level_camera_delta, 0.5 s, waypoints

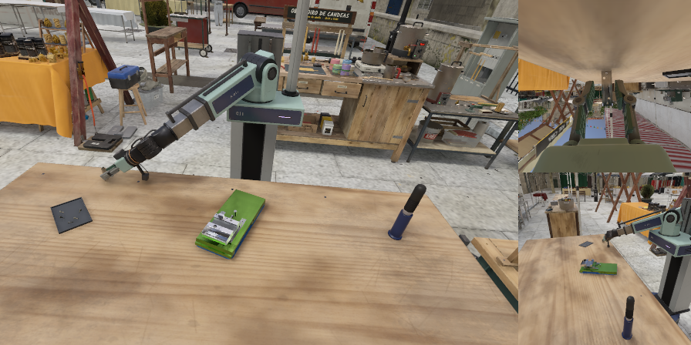R -564 651 867, -82 58 0, 0 0 -100, 34. Base. Camera 686, 4 57 82, 100 -8 0

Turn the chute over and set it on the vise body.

R502503498500500514466
